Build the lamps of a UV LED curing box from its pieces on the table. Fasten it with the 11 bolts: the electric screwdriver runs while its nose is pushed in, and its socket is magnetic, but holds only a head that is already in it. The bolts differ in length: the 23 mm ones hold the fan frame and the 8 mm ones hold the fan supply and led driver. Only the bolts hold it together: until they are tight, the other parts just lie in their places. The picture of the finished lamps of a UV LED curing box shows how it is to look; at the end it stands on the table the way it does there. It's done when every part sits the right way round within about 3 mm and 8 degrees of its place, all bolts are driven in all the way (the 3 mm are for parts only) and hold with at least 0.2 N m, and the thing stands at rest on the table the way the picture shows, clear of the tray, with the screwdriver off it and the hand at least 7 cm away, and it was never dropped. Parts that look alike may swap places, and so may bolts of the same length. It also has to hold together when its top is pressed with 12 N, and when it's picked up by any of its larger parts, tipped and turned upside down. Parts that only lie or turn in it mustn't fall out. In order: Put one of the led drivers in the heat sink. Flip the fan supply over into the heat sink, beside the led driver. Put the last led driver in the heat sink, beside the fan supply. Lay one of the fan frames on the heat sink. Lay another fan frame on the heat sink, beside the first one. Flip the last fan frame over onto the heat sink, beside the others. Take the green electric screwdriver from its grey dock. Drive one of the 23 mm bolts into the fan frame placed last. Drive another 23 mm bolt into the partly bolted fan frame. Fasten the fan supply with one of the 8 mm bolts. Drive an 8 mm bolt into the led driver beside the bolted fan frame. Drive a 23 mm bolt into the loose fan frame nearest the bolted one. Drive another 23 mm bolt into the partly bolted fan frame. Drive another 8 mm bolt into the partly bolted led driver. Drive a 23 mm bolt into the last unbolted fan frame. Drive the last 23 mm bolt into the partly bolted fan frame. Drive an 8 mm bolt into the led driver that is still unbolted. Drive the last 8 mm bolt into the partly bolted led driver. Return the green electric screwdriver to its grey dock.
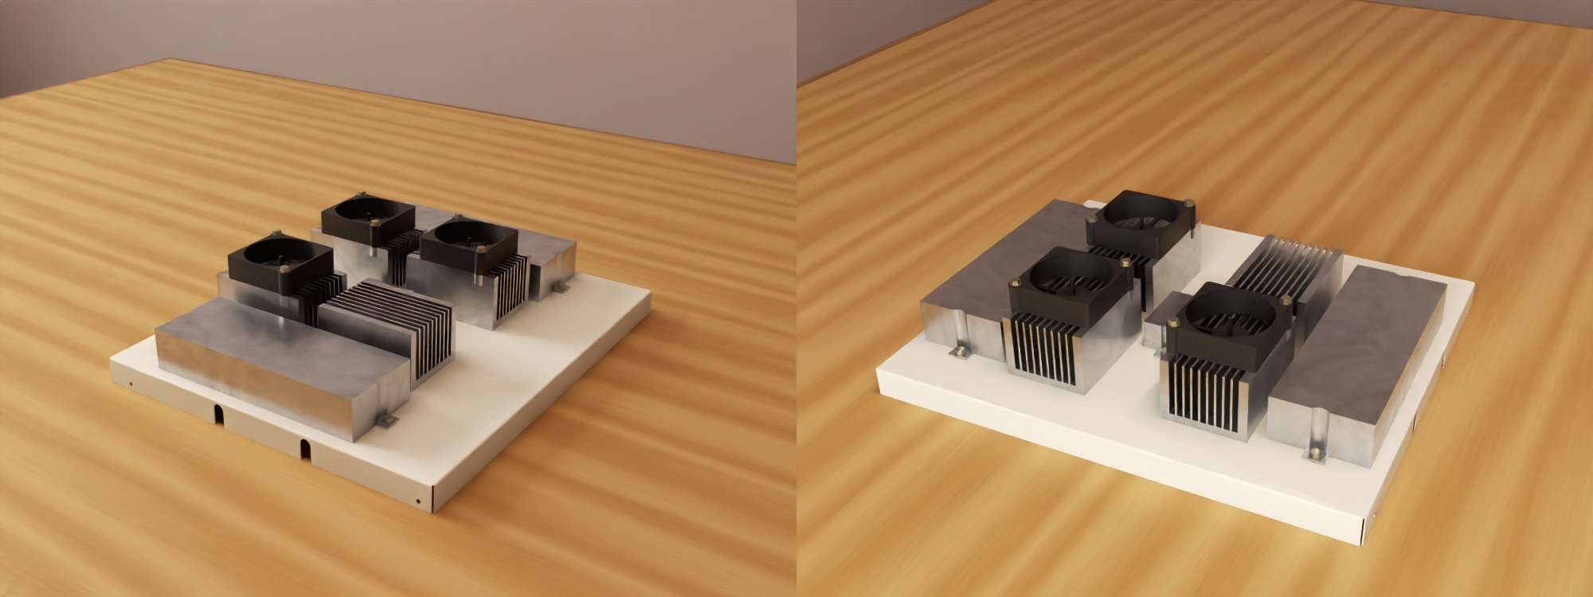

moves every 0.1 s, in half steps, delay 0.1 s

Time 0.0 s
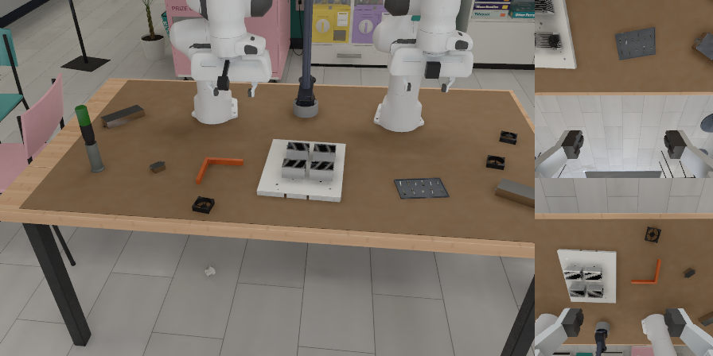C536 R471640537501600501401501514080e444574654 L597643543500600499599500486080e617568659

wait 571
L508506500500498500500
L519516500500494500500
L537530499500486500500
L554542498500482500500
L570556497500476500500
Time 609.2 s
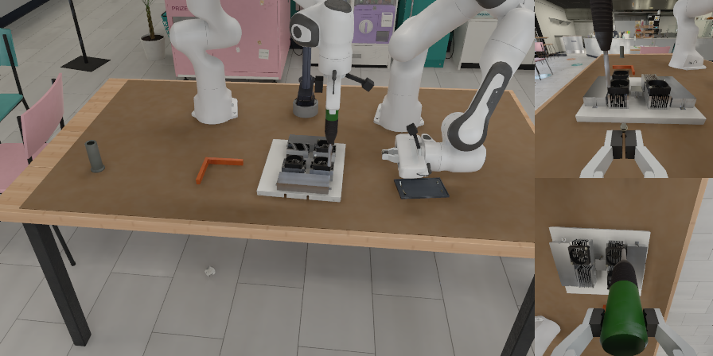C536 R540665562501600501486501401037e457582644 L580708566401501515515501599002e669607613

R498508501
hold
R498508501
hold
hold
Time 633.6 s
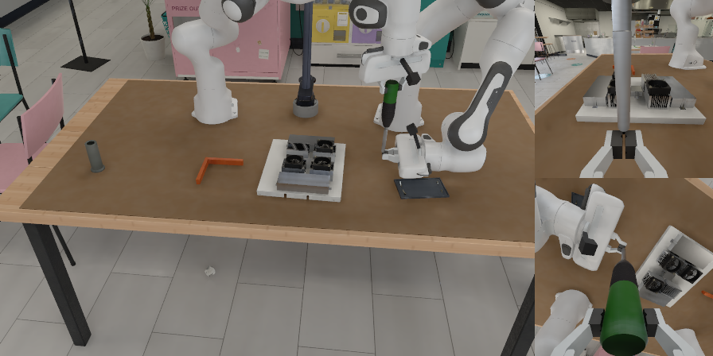C536 R581654565500600501405500469037e483602635 L580708566401501515515501599002e669607613

Re505494509
hold
hold
R500500500
R500502500
hold
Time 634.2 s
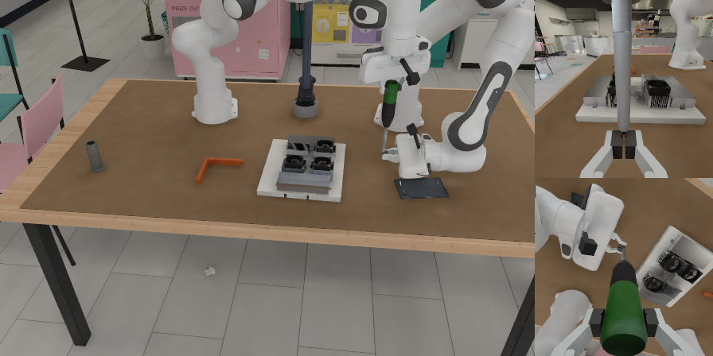C536 R581654565500600501405500469037e483602637 L580708566401501515515501599002e669607613

R500504500500498500500
R502504499500492500500
R500506500500484500500
R500506500499476498500
R500506500499470498500
R502504499500464500500
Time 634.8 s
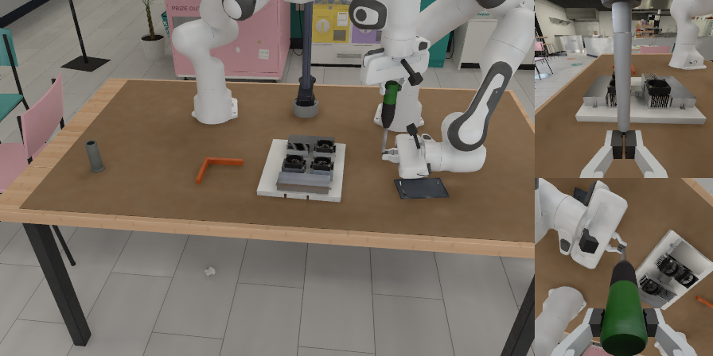C536 R581655565500600501409500459037e483602636 L580708566401501515515501599002e669607613

R502504499500462500500
R499504498499460498500
R499504498499460498500
R500504500500460500500
R502506499500462500500
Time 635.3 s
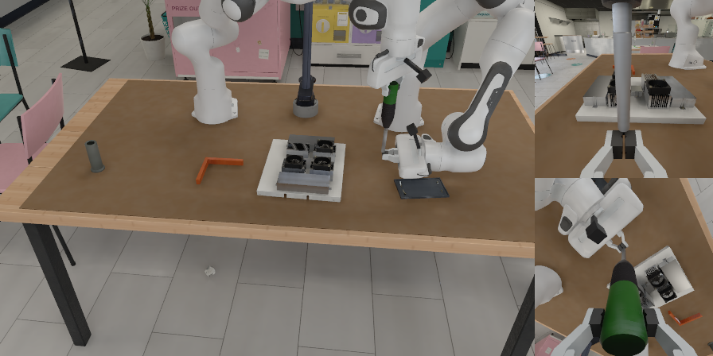C536 R581654565500600501428501430037e483602635 L580708566401501515515501599002e669607613

R501506497499462498500
R501506497499460498500
R501504497499460498500
R501504497499462498500 L498498501500498500507
R501504497499464498500
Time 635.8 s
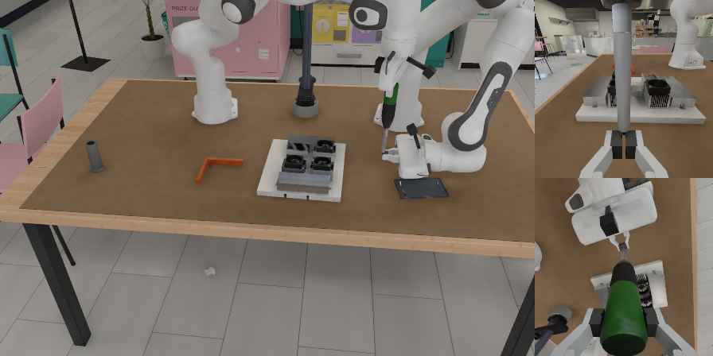C536 R581655566500600501458501409037e482603634 L580708566401501515515501599003e668607613

R502504499499466498500 L500496500500500500500
R502504499499474498500
R499504498500482500500 L500498500
R499504496500490500500 L498498501
hold
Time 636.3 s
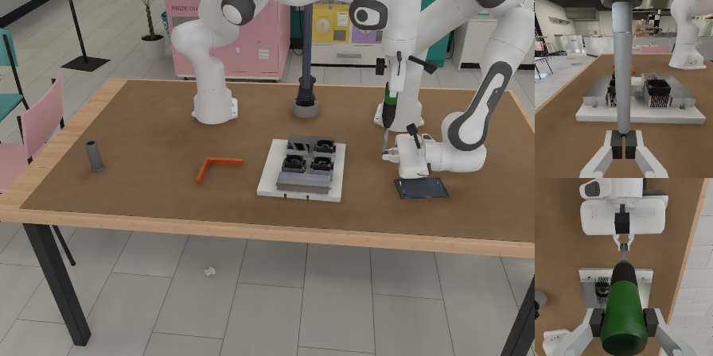C536 R582655566500600501484501401037e482603634 L580708566401501515515501599003e668607613

hold
hold
hold
hold
hold
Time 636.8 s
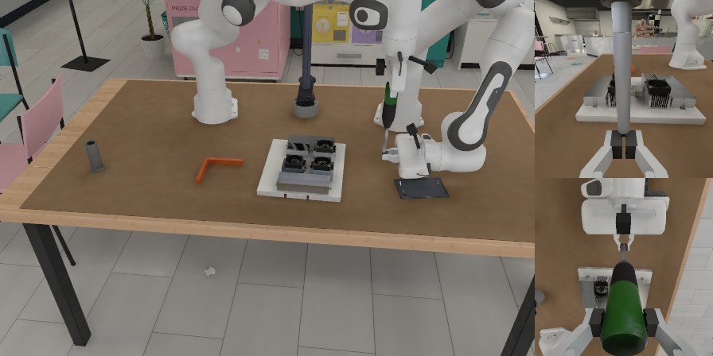C536 R582655566500600501486501401037e482603634 L580708566401501514514500599002e668607613

hold
hold
hold
hold
L500498500500500500515
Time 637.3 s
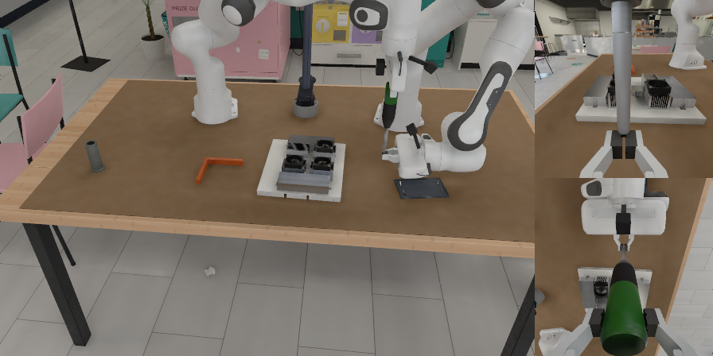C536 R582655566500600501486501401037e482603634 L580708566401501514514500599003e668607613

L500498500500500500512
hold
L500500500
hold
hold
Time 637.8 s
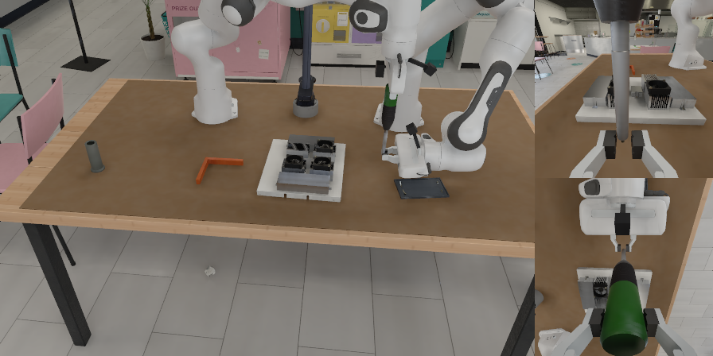C536 R581656565500600501486501401037e482603633 L580708566401501514515500599014e668607613

hold
hold
L502500499
R500494500 L508500500
R497490503 L516500497
R488486510 L524500497497500499500
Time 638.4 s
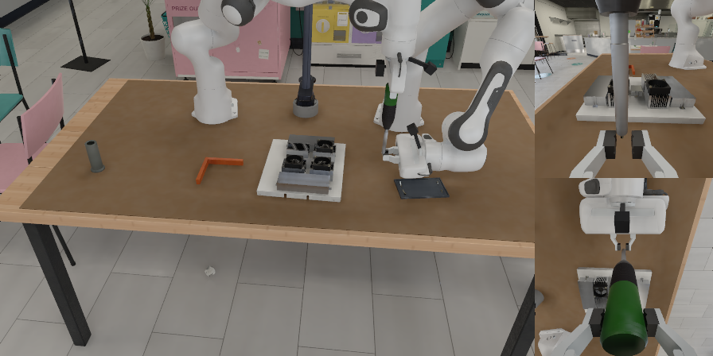C536 R581655565500600501486501401037e482603634 L581708566401501514514500599014e668607613

R476486518 L530502495495500497500
R459488529 L530504495489502491500
R442494541 L524506495483502486497e494480514
R426498550 L515506495475504480500
R419502556 L509508495472504477500
